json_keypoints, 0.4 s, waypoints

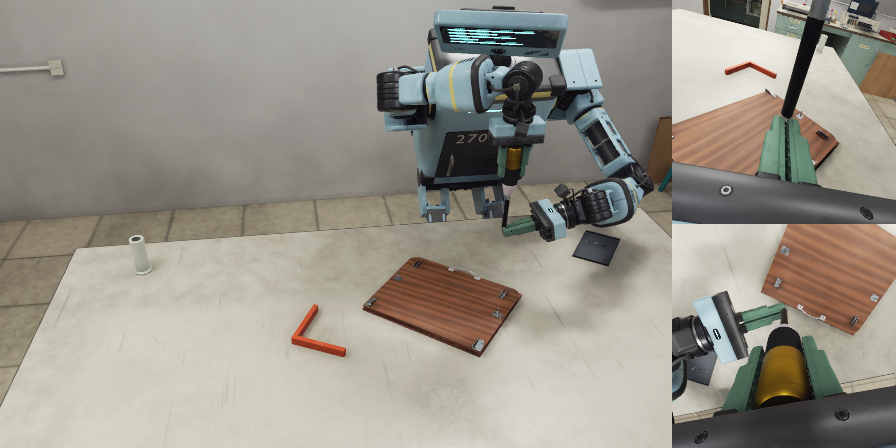R 557 -92 351, 0 0 -100, -2 -100 0, 35. L 556 -81 189, -1 -97 -24, -100 1 0, 2. Base. Camera 1791 -573 995, -85 6 -52, 8 100 -3
{"right": {"points": [556.9, -91.7, 470.7, 557.8, -64.3, 350.7, 556.9, -119.0, 350.7]}, "left": {"points": [556.6, 35.5, 217.7, 544.8, -80.9, 189.0, 566.4, -81.0, 188.9]}, "base": [0.0, 0.0, 0.000]}

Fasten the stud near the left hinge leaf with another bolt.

{"right": {"points": [556.0, -91.4, 471.3, 553.4, -69.1, 351.3, 559.5, -113.4, 351.3]}, "left": {"points": [557.5, 37.3, 220.1, 546.5, -79.2, 191.5, 566.5, -79.3, 191.5]}, "base": [0.1, -0.2, 0.000]}
